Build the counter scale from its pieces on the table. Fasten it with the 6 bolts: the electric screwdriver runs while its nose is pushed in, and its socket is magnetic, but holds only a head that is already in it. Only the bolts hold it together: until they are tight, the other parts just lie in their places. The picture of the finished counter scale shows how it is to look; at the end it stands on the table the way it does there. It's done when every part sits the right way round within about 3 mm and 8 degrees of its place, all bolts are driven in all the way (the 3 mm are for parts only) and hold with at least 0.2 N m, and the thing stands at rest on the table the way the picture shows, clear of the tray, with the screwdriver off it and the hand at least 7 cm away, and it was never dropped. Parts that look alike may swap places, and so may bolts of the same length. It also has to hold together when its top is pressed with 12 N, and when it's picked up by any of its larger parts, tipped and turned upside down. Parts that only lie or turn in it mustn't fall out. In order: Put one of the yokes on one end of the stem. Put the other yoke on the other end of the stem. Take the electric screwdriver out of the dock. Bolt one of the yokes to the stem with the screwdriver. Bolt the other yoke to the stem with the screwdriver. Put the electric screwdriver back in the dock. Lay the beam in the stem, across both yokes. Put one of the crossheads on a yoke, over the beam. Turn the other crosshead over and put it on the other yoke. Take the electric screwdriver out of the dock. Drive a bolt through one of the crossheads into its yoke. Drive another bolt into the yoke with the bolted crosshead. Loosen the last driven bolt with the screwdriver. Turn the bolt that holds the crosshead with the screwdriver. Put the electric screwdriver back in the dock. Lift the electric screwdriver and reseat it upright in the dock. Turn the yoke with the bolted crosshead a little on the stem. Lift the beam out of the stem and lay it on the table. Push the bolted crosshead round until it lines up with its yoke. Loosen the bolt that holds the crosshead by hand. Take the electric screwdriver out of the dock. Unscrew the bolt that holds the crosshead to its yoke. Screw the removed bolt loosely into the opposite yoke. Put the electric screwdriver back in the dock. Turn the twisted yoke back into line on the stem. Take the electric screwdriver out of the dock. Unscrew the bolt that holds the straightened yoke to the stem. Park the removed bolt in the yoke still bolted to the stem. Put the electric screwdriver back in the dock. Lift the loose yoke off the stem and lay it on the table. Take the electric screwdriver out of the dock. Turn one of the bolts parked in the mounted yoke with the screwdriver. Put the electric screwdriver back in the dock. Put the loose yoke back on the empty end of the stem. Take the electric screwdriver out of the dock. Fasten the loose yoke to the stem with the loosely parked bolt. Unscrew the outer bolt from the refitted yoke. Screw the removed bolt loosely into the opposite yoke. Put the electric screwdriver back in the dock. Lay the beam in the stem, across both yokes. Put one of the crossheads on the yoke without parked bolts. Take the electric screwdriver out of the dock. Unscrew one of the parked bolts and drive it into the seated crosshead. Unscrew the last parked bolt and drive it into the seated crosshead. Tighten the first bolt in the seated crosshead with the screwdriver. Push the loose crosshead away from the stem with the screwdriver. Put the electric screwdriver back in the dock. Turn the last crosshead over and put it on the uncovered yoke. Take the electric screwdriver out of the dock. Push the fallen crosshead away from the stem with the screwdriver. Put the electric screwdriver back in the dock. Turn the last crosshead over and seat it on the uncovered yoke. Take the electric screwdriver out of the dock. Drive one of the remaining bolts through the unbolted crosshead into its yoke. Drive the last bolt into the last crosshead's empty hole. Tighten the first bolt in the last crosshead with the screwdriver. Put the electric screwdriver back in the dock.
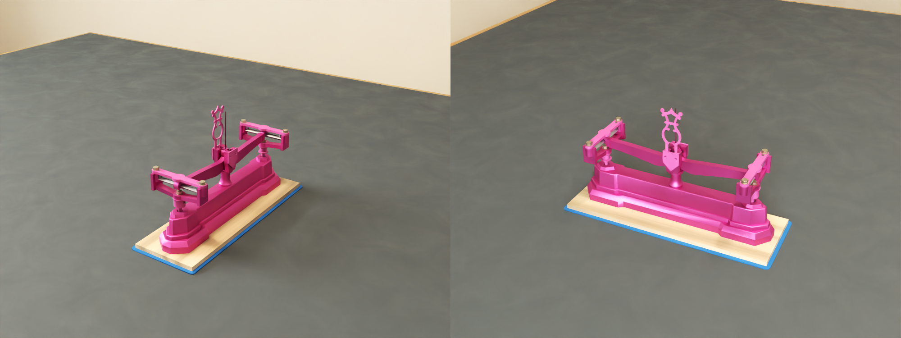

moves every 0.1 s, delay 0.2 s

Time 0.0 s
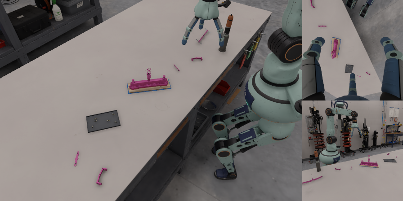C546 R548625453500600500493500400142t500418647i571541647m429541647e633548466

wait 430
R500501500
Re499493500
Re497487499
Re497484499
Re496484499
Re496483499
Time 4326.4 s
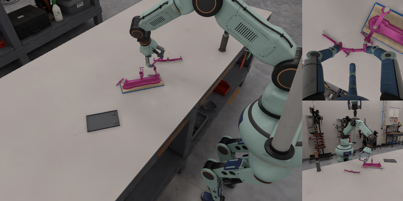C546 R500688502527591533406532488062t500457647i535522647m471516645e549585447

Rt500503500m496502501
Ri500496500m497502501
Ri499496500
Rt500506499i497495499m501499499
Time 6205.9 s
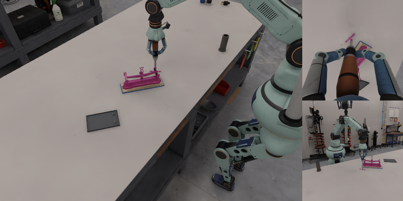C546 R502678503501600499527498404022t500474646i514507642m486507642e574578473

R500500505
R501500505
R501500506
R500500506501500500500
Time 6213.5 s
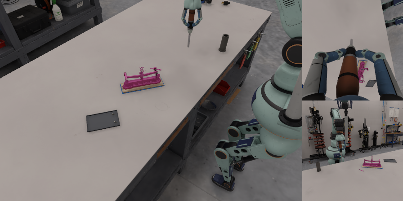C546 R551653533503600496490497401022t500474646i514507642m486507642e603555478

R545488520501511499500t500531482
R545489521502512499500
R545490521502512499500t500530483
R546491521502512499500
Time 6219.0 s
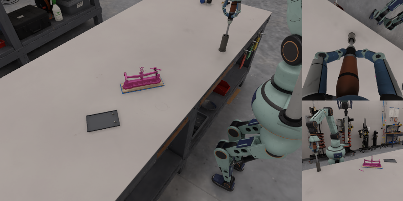C546 R608655560502600500440501420022t500475646i514507642m486507642e624550486

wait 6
R500500500
R500503500
R500506499
R500512500
R501517501
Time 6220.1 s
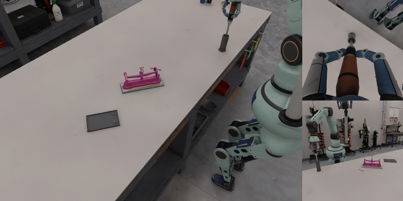C546 R608656560502600500440501420022t500475646i514507642m486507642e624551486

R501522501
R500525501
R500523500
R500519499
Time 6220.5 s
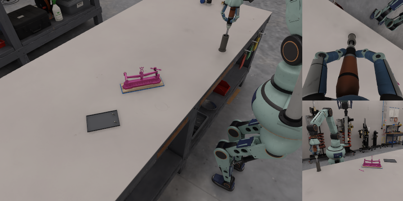C546 R609663560502600499440501420022t500475645i514507642m486507642e623553489

R500514499
R500509499
R500504500
R500500500
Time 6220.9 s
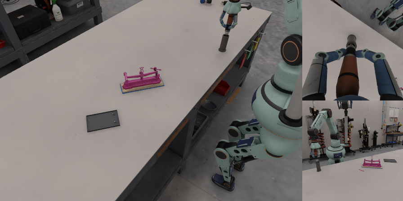C546 R608672560502600499440501420022t500475645i514507642m486507642e622556493

hold
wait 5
R500500500
R500501500
R500503500
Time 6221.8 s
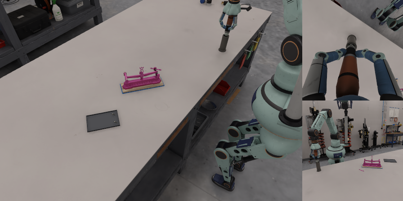C546 R608674560502600500440501420022t500475645i514507642m486507642e622556494

R499504499
R499504499
R500505499
R500505500
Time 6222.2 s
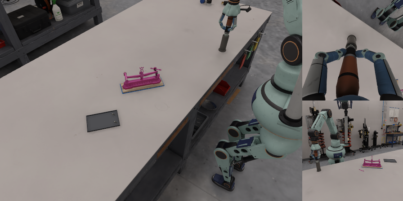C546 R608675560502600500440501420022t500475645i514507642m486507642e621557495

R500504500
R500499500t500530483
hold
hold
Rt500531482
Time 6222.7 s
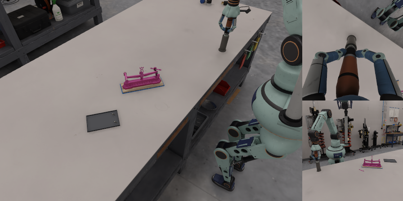C546 R608677560502600500440501420022t500475645i514508642m486507642e621558495

hold
Rt500530483
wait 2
Rt500531482
R501500500t500528485i481486487m519486486
Rt500513495i492492495m509492495
Rt500499500i501500500m500499500
Rt500497500i502500500m498500500
Rt500496500i504501500m496501500
Rt500489500i514508502m486508502
Rt500489501i516510503m482511503
Rt500494501m487509503
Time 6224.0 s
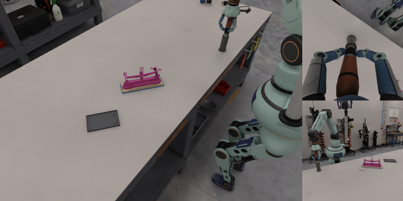C546 R608676560502600500440501420030t500470646i517509643m483509643e621558495

Rt500499500m494504501
Rt500501500m498501501
Ri501501501
hold
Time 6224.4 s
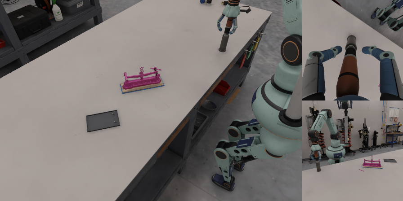C546 R608677560502600500440501420060t500462647i532519647m467519647e621558495

hold
R500499500
R500497500
R500491500
R500485501
R500478500
R499470499i501500500
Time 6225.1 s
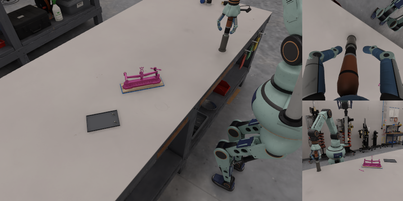C546 R608674560502600500440501420060t500462647i532519647m467519647e622556493

R500464499
R501460499
R500461499
R500465500
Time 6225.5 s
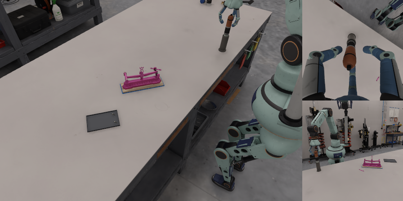C546 R608662560502600500440502420060t500462647i533519647m467519647e623552488

R500475500
R500484501
R500491500
hold
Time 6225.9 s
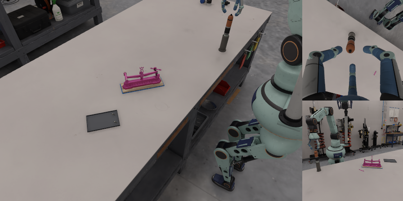C546 R608646560502600500440501420060t500462647i533519647m467519647e625548482

hold
hold
hold
hold
hold
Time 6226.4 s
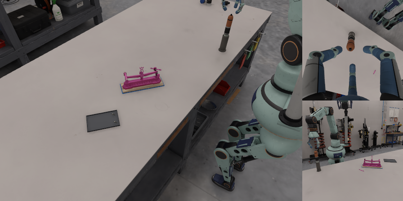C546 R608645560502600500440501420060t500462647i533519647m467519647e625548482

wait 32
Rt500499500
Rt500493502i505503502m495503502
Rt500479504i518510504m482510504
Rt500466502i529517502m470517502
Rt500468498i531518497m469518497
Rt500478496
Rt500489497
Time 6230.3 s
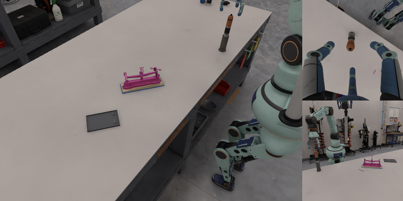C546 R608645560502600500440501420125t500429650i561535650m439535650e625548482

hold
hold
hold
hold
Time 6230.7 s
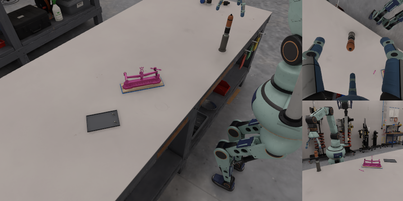C546 R608645560502600500440501420142t500418647i570541646m430540647e625548482

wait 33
Rt500506500i494497500m506497500
R497499500501503500500t500513500i489494500m511494500
R493498498501508500500t500512500i490494500m510494500
R486498494501513501500t500509500i490494500m510495500
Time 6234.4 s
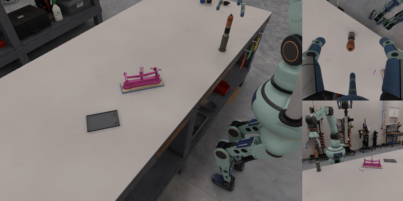C546 R608645560502600500439502421133t500425647i564537647m436537647e625548481

R477500491502516501500t500506500i490494500m510494500
R467504488502517500500t500505500i490494500m510494500
R459508485500517500500t500506500i490494500m510494500
R456512483499514501500t500507500i490494500m510494500
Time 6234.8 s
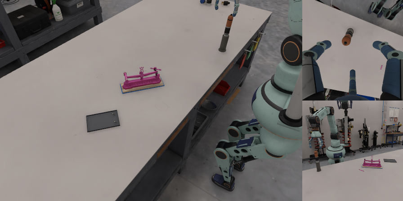C546 R598645556502600502423503437106t500435647i552530647m449530647e622547479

R455514482499511501500t500508500i490494500m510494500
R454515482499509500500t500509500i490494496m510494496
R455516484498507500500t500509500i490494492m510494492
R456519483498506501500t500509500i488493487m512493487
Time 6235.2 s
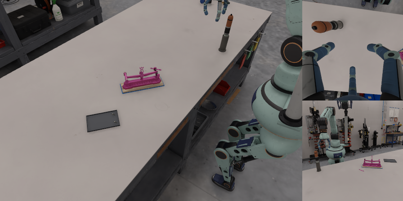C546 R579651548503600501412503452081t500445647i539522646m461522646e615550479

R457520482499505501500t500510498i490494490m510494490
R455520483499505500500t500512492i490495494m509495494
R455521484499505500500t500512488i491495498m509495498
R456523484499506501500t500511488i495497499m505497499
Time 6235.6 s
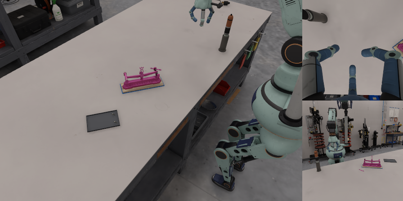C546 R561658541503600499409503459054t500456646i527515634m473515634e608554481

R457523483499506501500t500510494i495497500m505497500
R457523483500506501500t500508497i496498500m504498500
R457524484500507501500t500506499
R457525485500508501500t500505500i498499500
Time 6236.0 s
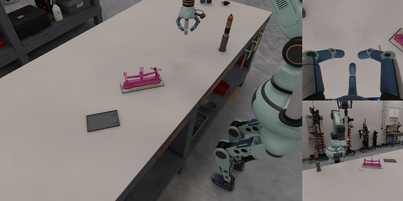C546 R540669533504600497405503468031t500473633i518511633m481511633e594564484

R457525485501509501500t500504500
R457526484501511502500i498499499m502499499
R458528484501513502500t500505497i494496496m507496496
R461530485501516502500t500508496i489494493m511494493
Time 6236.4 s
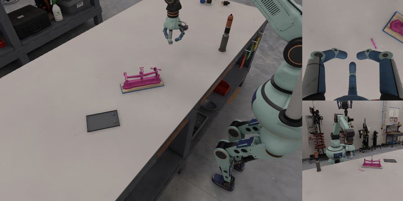C546 R521681525503600498402502482024t500478633i516510632m483510632e582576484

R465531486502518502500t500508496
R471528488502519502500t500499503i505503504m494503504
R478523490501518501500t500496504
R487516494501515501500
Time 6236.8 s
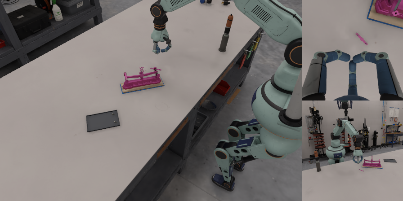C546 R505694519501600500400501509008t500485630i509505628m491505628e571589482

R493510497501510501500m497502501
R497505499500505501500i502501500
hold
hold
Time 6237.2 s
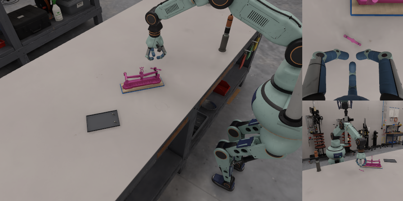C546 R501699517500600500403500525021t500481633i516509633m484509632e569594482

hold
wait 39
R501501500
R503503498
R505506496
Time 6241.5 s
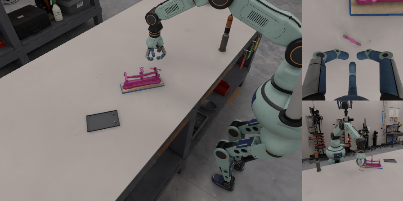C546 R501699517500600500403500525022t500481633i517510633m484509632e569594482

R508511492
R511515489
R512516488
R513516488
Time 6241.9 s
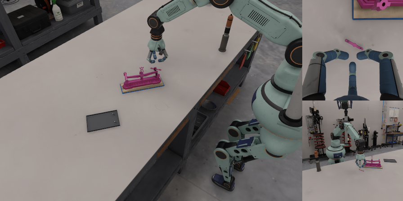C546 R504703515500600500403500525022t500481633i517510633m484509632e569593481

R511514491500501500500
R507512494
R503511497
R501510499
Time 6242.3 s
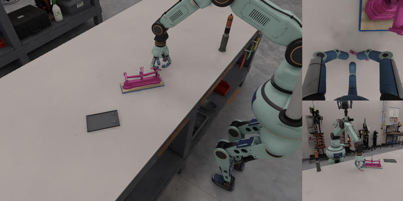C546 R509710510500600500403500526022t500481633i517510633m484509632e569591480

R500507500
R500505500
R500504500
R501504500
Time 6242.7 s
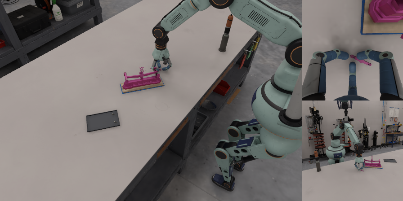C546 R509713510500600500403500526022t500481633i517510633m484509632e568593480

R501503500
R500503500
hold
hold
Rm500500501
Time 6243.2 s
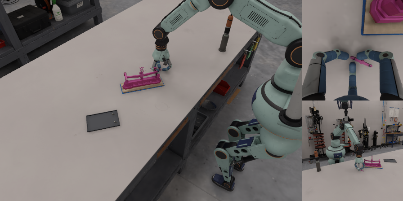C546 R510714510500600500403500526022t500481632i517510632m484509632e568594481

Rt500499501i500500501
hold
hold
Ri500500501
hold
Rt500502499i497498498m503498498
Rt500503499i496498498m504498498
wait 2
Rt500501500
Rm501499500
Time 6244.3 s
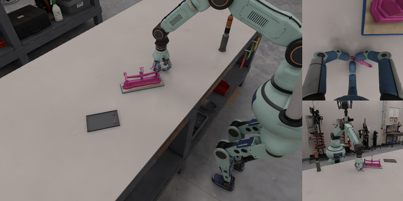C546 R510714510500600500403500526014t500484631i513507630m488507630e568594481

Ri499499500
Rt500501500
Rm501500500
Ri499500500
Rt500501501m501500500
Ri499500500
hold
Rt500501500i499499500m501499500
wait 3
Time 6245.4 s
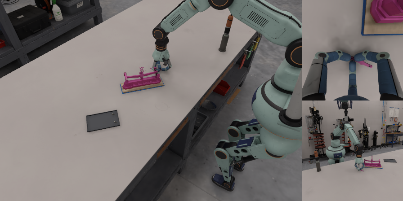C546 R509714510500600500403500526010t500487631i511506630m489506631e568594481

Ri498499500m502499500
R501500500t500501500i498499499m502499499
R501498501m503499499
R500497501t500502500i497499499
R500495500
R500494500
R500493500
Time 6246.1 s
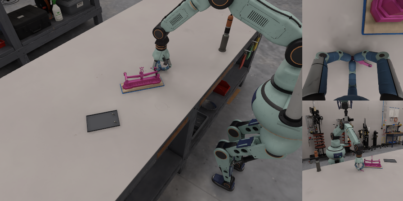C546 R510714510500600500403500526009t500488631i511506631m489506631e569593481

R500492500
R500493500
R500496500
hold
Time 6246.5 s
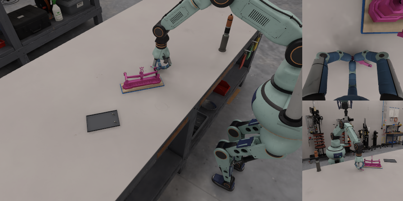C546 R510710510500600500403500526009t500488631i511506631m489506631e569591480

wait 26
Ri497499498
hold
hold
hold
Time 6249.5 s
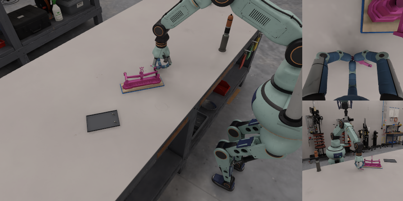C546 R510710510500600500403500526009t500488631i511506631m489506631e569591480

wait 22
R500499499
R500498498499503498500
R500497497498507496500
R500496496497511495500
R500494495496514493500
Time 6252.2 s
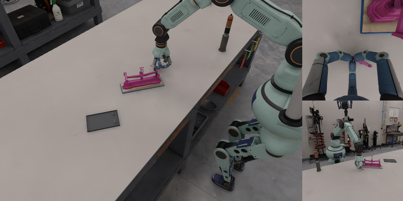C546 R510709510501600500404501527009t500488631i511506631m489506631e569591480

R501493494496516492500
R501494494495517492500
R501494494495517492500
R500493494495517492500
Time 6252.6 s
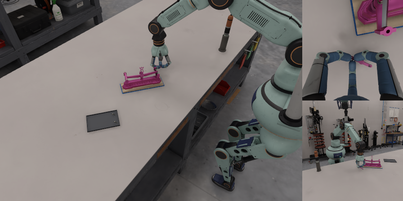C546 R510706507512599492414514549008t500488631i511506631m489506631e567596480

R500494494494517492500
R499495496492517493500
R499495497492516494500
R499495498492517494500
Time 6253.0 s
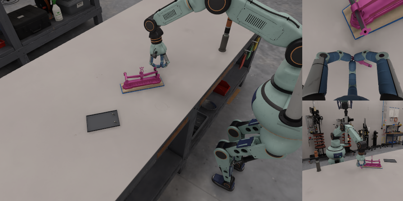C546 R511703504520596480432528567008t500488631i511506631m489506631e566602483

R498495498492517494500
R498495498492517495500
R499495500491517496500
R500496501491517496500
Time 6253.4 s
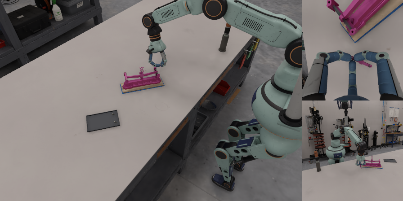C546 R510701502521591463454542578008t500488631i511506631m489506631e566609486

R499496502491517497500m503500499
R499496503490517498500
R499496503490517499500
R500497502490517499500i496499498
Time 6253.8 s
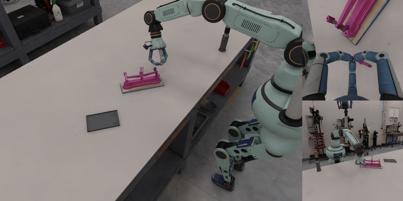C546 R509699502514584447478555581008t500488631i511506631m489506631e568614492

R500496502490517499500
R501496504490517500500m503499498
R502497505490518501500i497499498
R502498506491517501500
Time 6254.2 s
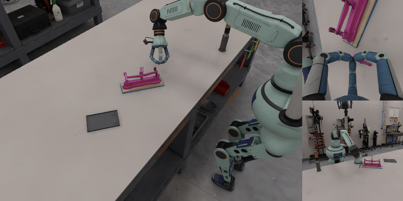C546 R508697503500574433499567574008t500488631i510505631m489506632e572614497

R502498506491517502500
R503499506490517503500
R504499506490517503500
R504499507491517503500i497500499
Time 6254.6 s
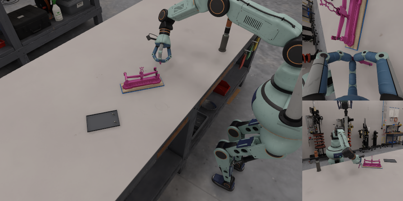C546 R509695505479564426516577562008t500488631i510505631m489506632e577610502

R505499507491516505500
R506500507489515506500
R507501507489514507500i498499499
R508502506489514508500
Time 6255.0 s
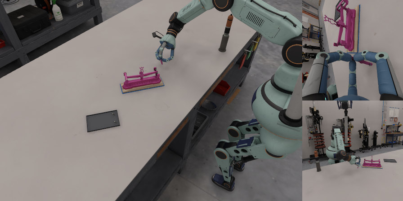C546 R510695508457551425525586544008t500489631i510505631m489506632e582607506

R508503507488512509500
R507504507487508510500
R506504507487504510500i497500498
R506504506488502510500
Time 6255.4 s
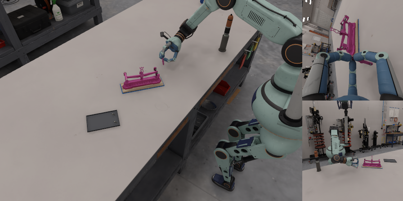C546 R513695511438531428520595523008t500489631i511505631m490506631e586612511

R505503505491500509500
R503503503494500506500
hold
hold
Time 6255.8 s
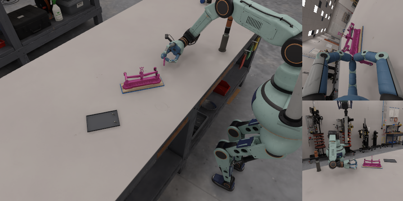C546 R515696514433511426507599508007t500489631i511505631m489506631e588623514

hold
hold
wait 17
Rm502498499
hold
